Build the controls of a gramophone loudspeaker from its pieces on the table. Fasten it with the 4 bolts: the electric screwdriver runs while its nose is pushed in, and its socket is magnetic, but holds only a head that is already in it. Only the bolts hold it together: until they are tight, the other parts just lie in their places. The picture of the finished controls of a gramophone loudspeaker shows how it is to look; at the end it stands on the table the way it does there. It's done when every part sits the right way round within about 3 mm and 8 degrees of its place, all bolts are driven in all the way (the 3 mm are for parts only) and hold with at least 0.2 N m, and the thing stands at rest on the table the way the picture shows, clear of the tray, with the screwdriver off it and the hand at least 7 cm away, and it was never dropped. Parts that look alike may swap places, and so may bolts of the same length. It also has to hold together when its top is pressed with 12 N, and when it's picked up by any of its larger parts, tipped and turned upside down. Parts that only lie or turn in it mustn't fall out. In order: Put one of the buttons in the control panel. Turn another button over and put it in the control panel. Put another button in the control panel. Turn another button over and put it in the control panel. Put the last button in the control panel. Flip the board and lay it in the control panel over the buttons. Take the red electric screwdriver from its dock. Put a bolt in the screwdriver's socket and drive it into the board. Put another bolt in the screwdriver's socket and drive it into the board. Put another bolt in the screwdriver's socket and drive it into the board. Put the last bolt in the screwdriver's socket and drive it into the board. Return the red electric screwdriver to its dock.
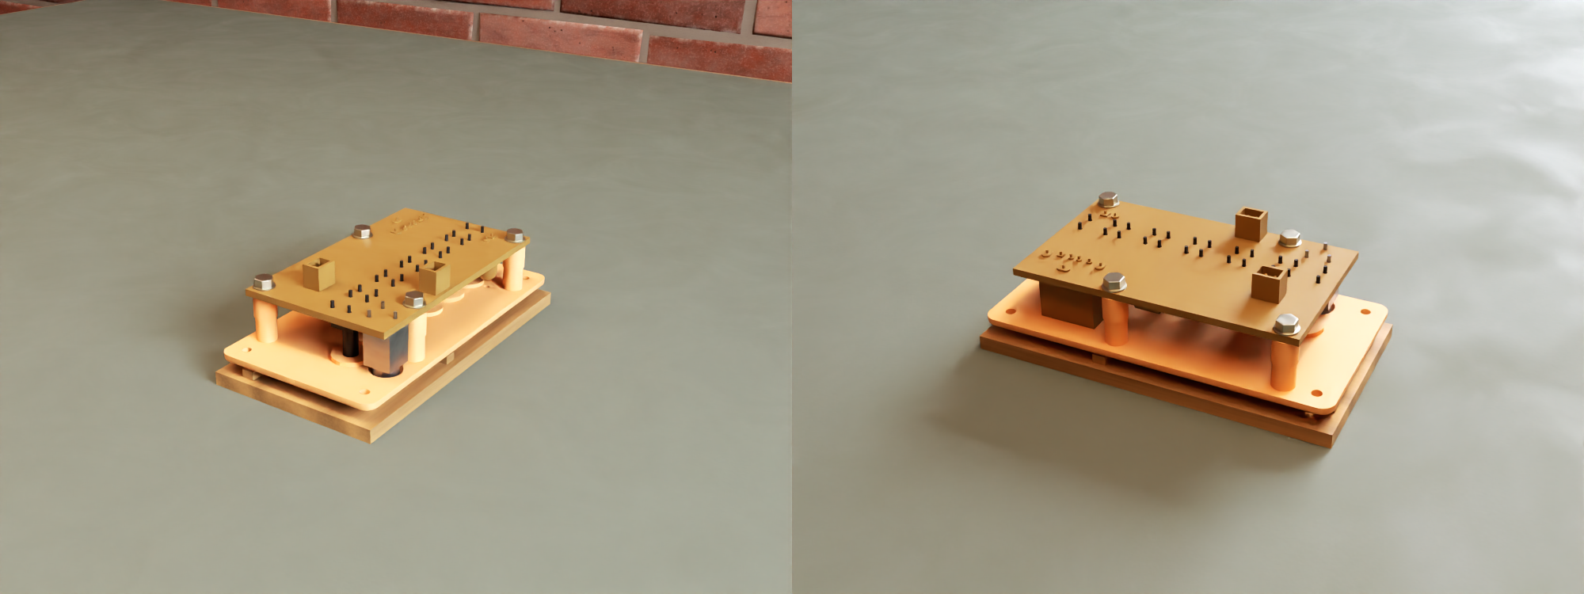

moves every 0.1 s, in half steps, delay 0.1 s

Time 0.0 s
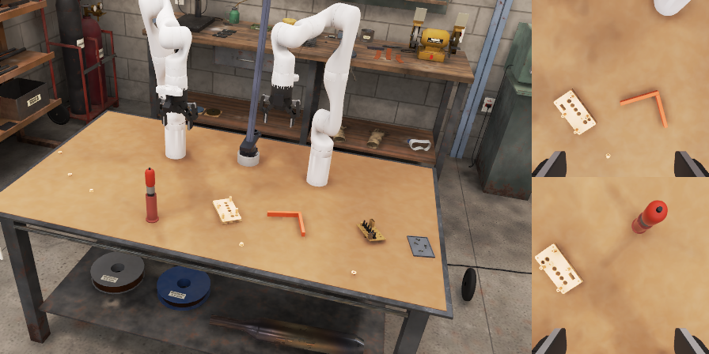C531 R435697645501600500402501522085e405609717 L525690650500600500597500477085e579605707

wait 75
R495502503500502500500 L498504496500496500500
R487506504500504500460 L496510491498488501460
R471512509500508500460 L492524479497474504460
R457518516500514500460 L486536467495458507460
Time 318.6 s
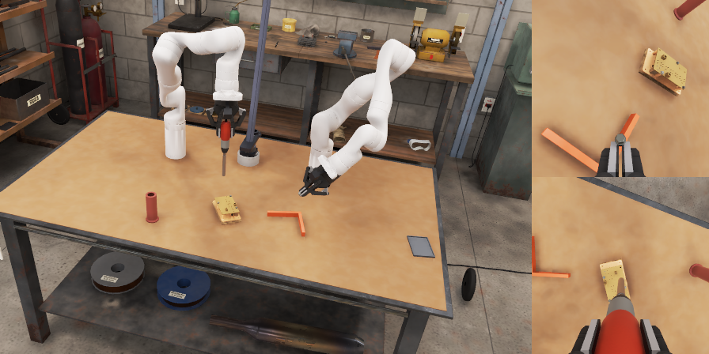C531 R480688621501600500401501487034e425636670 L549741620438578508448451570002e623625665

L390480511468520516500
L391482508467520514500
L391482504467520514500
L391484504467520514500
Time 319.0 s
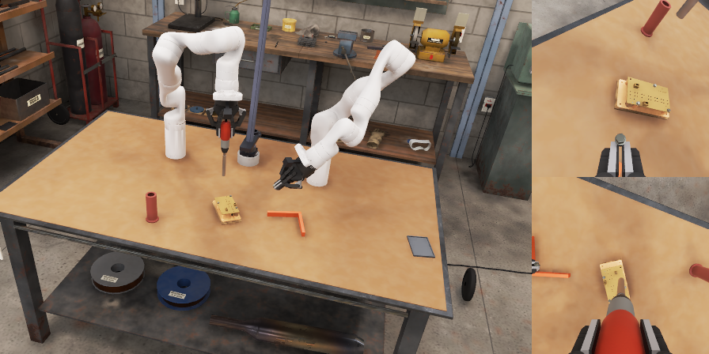C531 R480688621501600500401501487034e425636670 L526737622431573501465465587002e622626663

L394484506466520512500
L396486506468518511500
L396490506468516511500
L403498502471512509500
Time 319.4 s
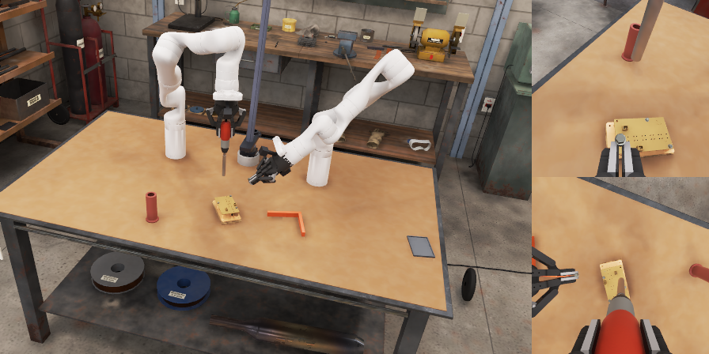C531 R480688621501600500401501487034e425636670 L503734623426567495480485597002e620631653

L416504501477510507500
L434508496485506505500
L452510497491504504500
L470512497495502503500
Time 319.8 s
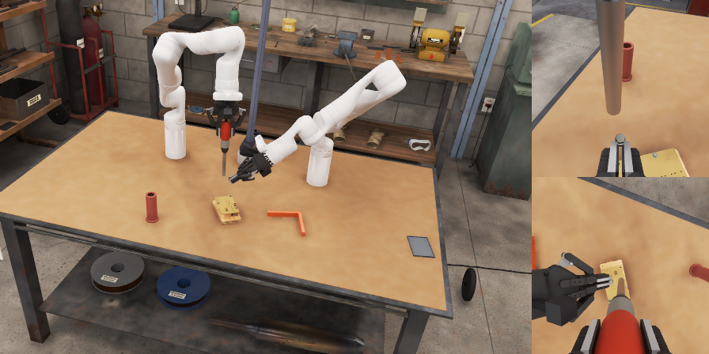C531 R480688621501600500401501487034e425636670 L487735624422562491488499599002e612637640

L480510496
L492506497
hold
hold
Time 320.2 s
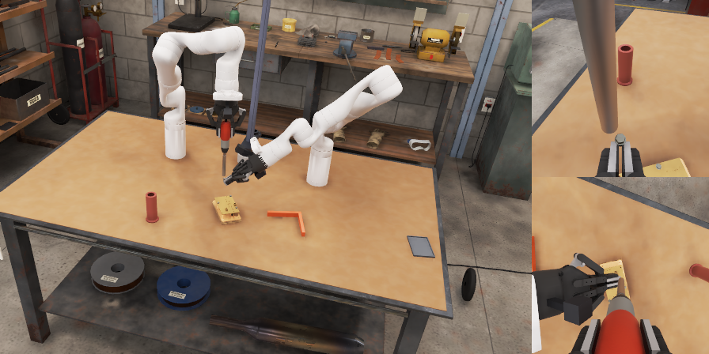C531 R480688621501600500401501487034e425636670 L484737623422562491489501599002e609640635

hold
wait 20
R502502504
R501508506
R502514508
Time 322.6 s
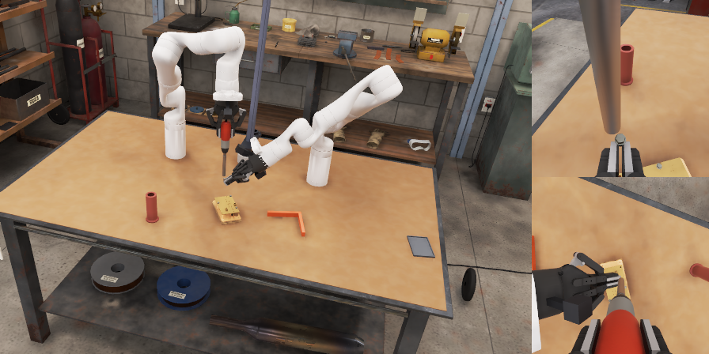C531 R480689622501600500401501487034e425636670 L484737623422561490488501599002e609640635

R502516508
R501514506
R498506501
R499502498
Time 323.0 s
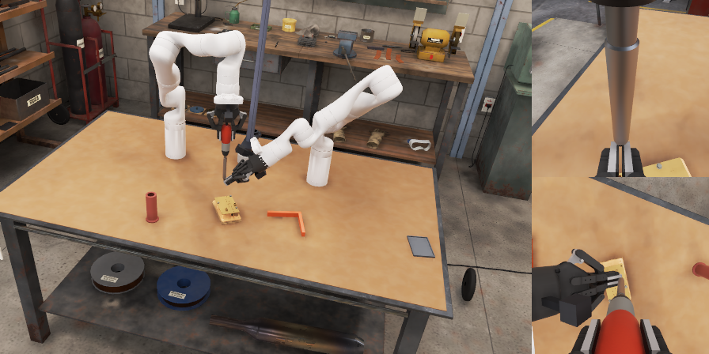C531 R480692623501600500401501487034e423635671 L484737623422561490488501599002e609640635

R502502499500502500500
R500502500500514500500
R500500500500530500500
R500500500500538500500
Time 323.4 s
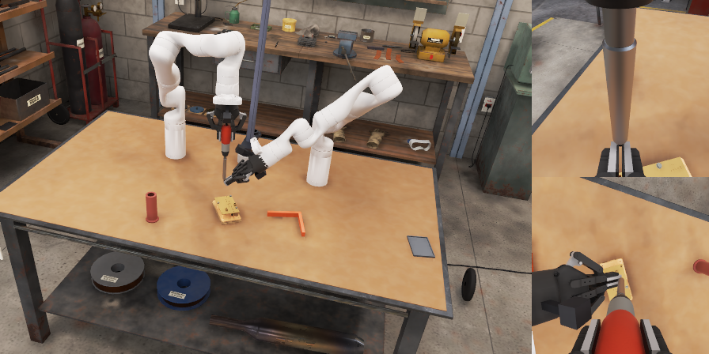C531 R480692623501600500400501494034e423635671 L484737623422562490488501599002e609640635

R500500500500540500500
R500500500500540500500e498500501
R500500500500538500500
R500500500500538500500
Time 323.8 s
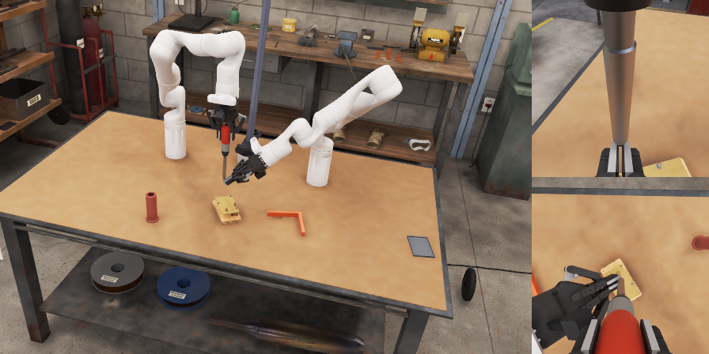C531 R480692623501600500403501524034e423634672 L484737623422562491488501599002e609640635

R500498500500538500500
R500498500500538500500
R500496500500540500500
R500498500500540500500
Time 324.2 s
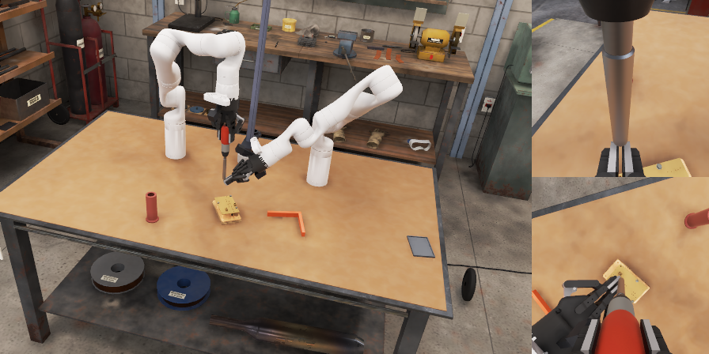C531 R480693623501600500414501550034e423633673 L484736623422561491489501599002e609640635

R500498500500538500500
R500496500500538500500
R500496500500538500500
R500496500500540500500
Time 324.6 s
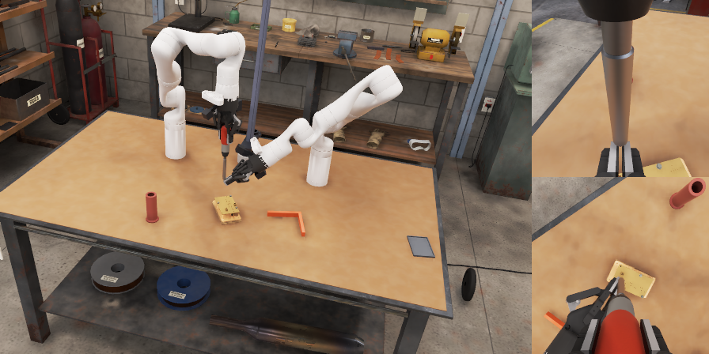C531 R480693623501600500432501573034e424632674 L484736623422561491488501599002e609640635

R500496500500536500500
R500496500500510500500
R500498500500480500500
R500498500500464500500
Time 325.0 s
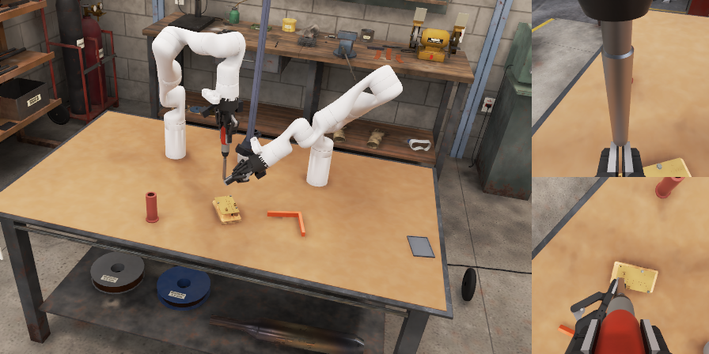C531 R480693623500600499444501583034e425632675 L484736623422561490488501599002e609640635

R498498501500462500500
R498498501502464499500
R500498500500468500500
R502498499500480500500
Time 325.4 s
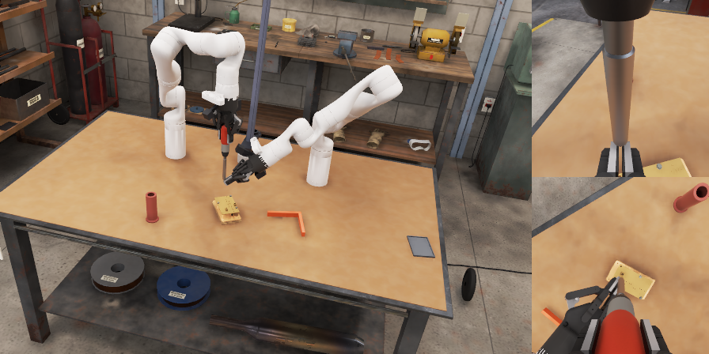C531 R480693623501600499424501564034e424632674 L484736623422561490488501599002e609640635

hold
hold
hold
hold
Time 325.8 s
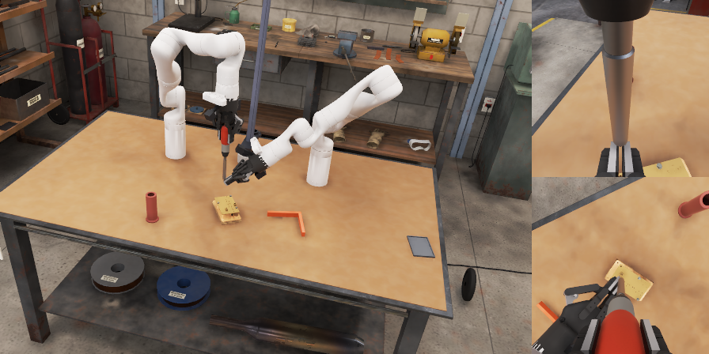C531 R480693623501600500420501560034e424633674 L484737623422561490488501599002e609640635

hold
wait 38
L498500501500500500514
hold
hold
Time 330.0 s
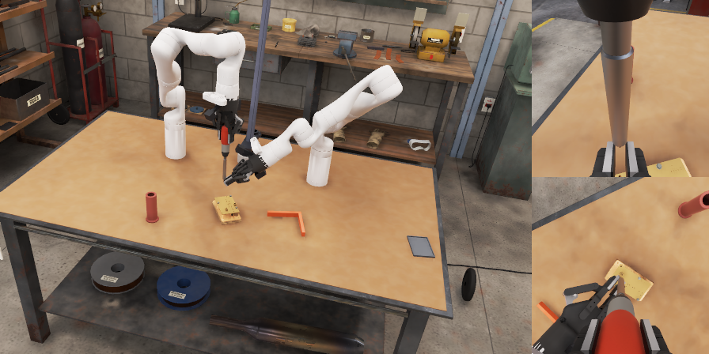C531 R480693623501600499420501560034e424633674 L484737623422561490488501599020e609640635

hold
L502502499
L504504500
L506512504501504502500
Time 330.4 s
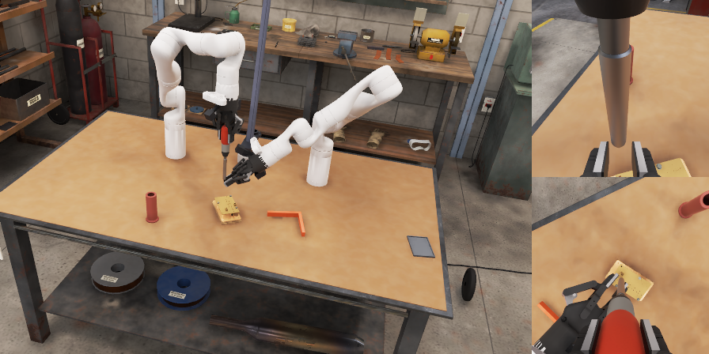C531 R480693623501600499420501560034e424632674 L484737623422561490488501599020e609640635

L504524513501508506500
R498500501 L501538521501512511488
R498506501500498500500 L497554530500518518500
R500514500500494500500 L495566531501522520500
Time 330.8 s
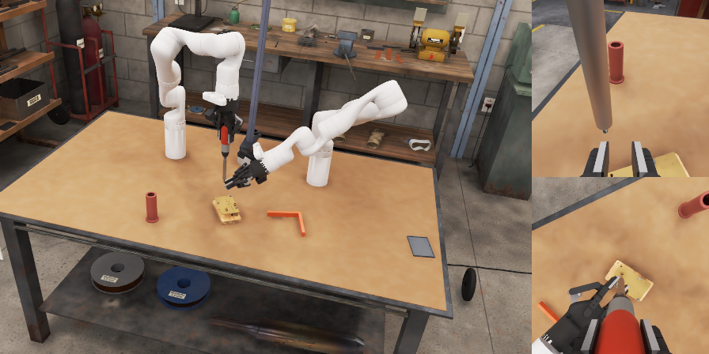C531 R480693623501600499420501560034e424632674 L484743627418557496496500600014e614650629

R500524500502490499500e488510488 L494574534501522520500
R499536498502486499500 L492572530500520518500
R496550497500482500500 L493568523501514515500
R499558498500478500500 L495560513500510509500
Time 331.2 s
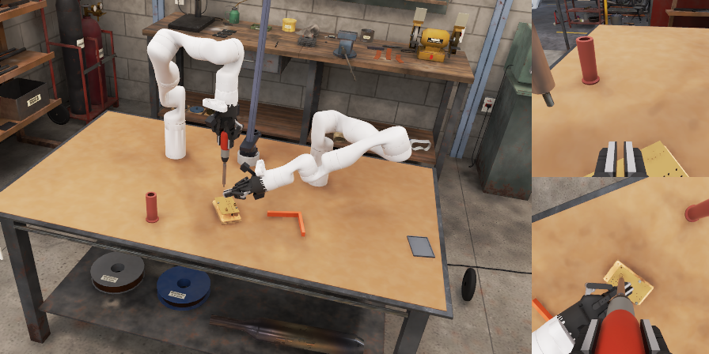C531 R480700623502600500415502553034e421634672 L483758633411545509511501599006e624684616

R499564498500476500500 L497548508500506504500
R498566501500474500500 L501534502
R498566501500474500500 L502524499
R497558499500478500500 L502516499
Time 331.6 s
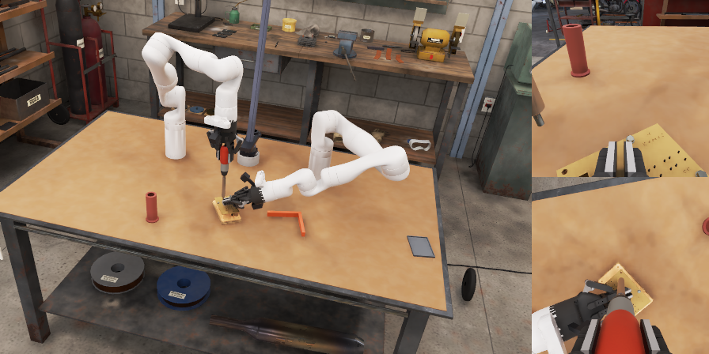C531 R480714623501600500407501536034e417636669 L482767635410542512514501599006e626702614

R500548500502482499500
R501538502502484499500 L498508501
R498526501500490500500
R498514501499494498500
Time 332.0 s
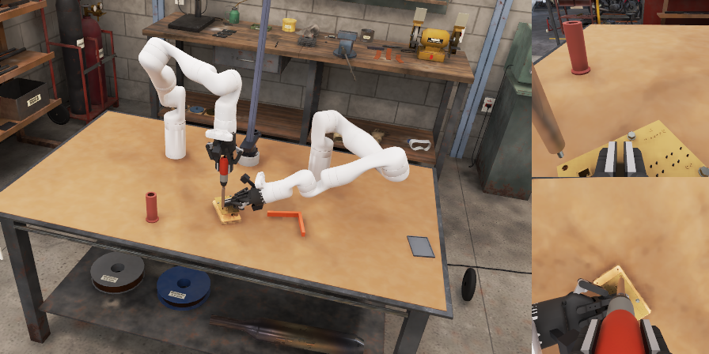C531 R480724623502600501403502524034e415640666 L483768634410542512514501599006e626703614

hold
R498500501500500500500
R500498500
hold
hold
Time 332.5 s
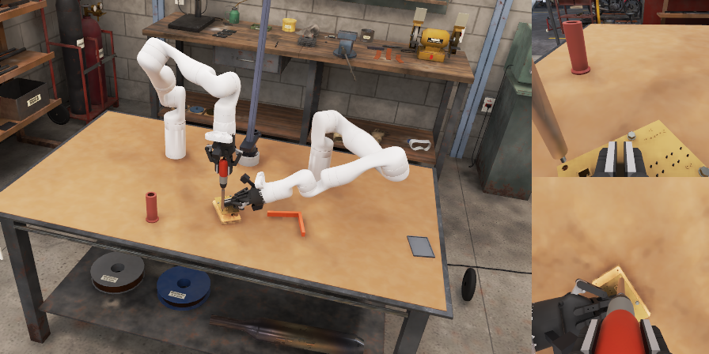C531 R479725623502600500403502522034e414640666 L483768634410542513514501599006e626702614

hold
hold
hold
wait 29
R502502499
